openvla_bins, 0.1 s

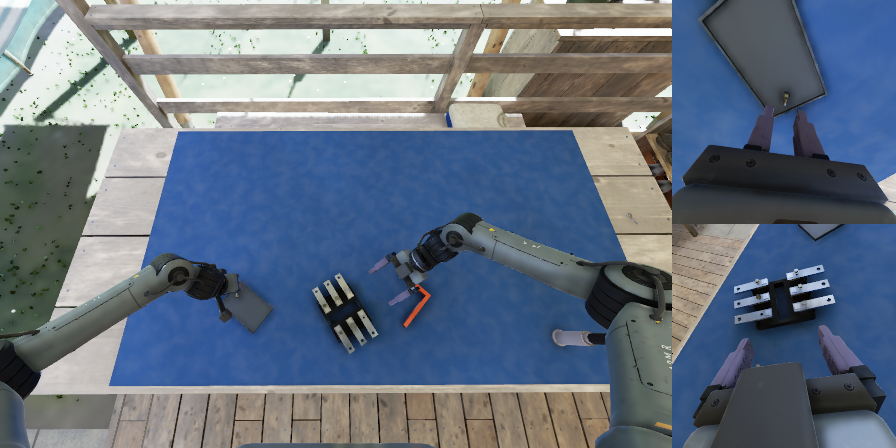R 141 181 786, -64 60 48, -50 -80 33, 94. L -329 204 845, -3 30 95, -97 22 -10, 30. Base. Head 0 68. Camera 904, 0 -37 -93

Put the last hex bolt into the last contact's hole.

128 128 128 128 128 128 255 130 133 127 128 128 127 49 128 128 128 128 128
